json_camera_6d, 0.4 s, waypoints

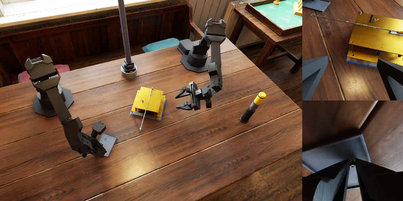R -249 221 1058, 19 24 95, -83 -48 29, 7. L 134 9 1090, -79 37 49, 3 -78 62, 60. Camera 1001, 7 -62 -78
{"right": {"position": [-0.249, 0.221, 1.058], "rotation": [-0.527, 0.843, -0.107, -0.828, -0.480, 0.291], "gripper": 0.007}, "left": {"position": [0.134, 0.009, 1.090], "rotation": [-0.614, -0.502, -0.609, 0.026, -0.783, 0.621], "gripper": 0.060}}

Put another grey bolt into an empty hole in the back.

{"right": {"position": [-0.249, 0.220, 1.058], "rotation": [-0.529, 0.842, -0.103, -0.827, -0.484, 0.287], "gripper": 0.000}, "left": {"position": [0.134, 0.009, 1.090], "rotation": [-0.613, -0.503, -0.610, 0.025, -0.784, 0.621], "gripper": 0.060}}
